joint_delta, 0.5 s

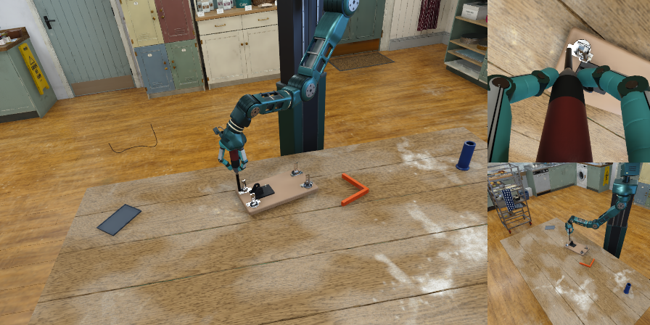R joints 90 34 69 -19 -66 -153, 43 -549 159, -2 -1 -100, 43 90 -2, 24, tips 0 -21 152, 16 10 151, -18 10 152. Torso joints 755. Base. Camera 897 -1123 870, -67 48 -56, 64 76 -11

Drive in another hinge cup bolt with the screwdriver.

R499500525503476492485t500521489i476483483m527484482 B500500500
